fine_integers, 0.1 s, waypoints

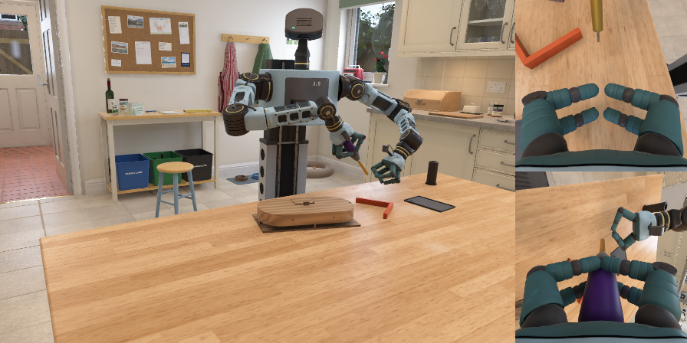R 384 73 936, -9 64 -77, 8 77 63, 0, tips 19 -7 105, 19 7 104, -19 13 108, -19 -13 108. L 362 214 808, 9 -67 -74, -99 -12 -2, 6, tips 19 11 108, 19 -10 107, -19 -11 108, -19 11 108. Base. Camera 1640 -727 1228, -92 31 -25, 32 95 2
38436,7347,93583,-717,-28446,-10223,0,1871,-747,10460,1857,657,10397,-1857,1308,10758,-1857,-1286,10795,36202,21398,80752,19052,-17101,7581,556,1858,1131,10798,1857,-1044,10747,-1857,-1074,10762,-1857,1089,10765,0,0,0

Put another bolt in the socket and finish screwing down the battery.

40327,2219,100055,-2711,-29073,-7596,0,1863,-235,10062,1857,-144,9613,-1857,-230,9472,-1857,298,9488,38366,25780,87423,16983,-21326,5087,795,1858,1168,10920,1857,-1235,10933,-1857,-1169,10880,-1857,1184,10883,-3,-1,-2
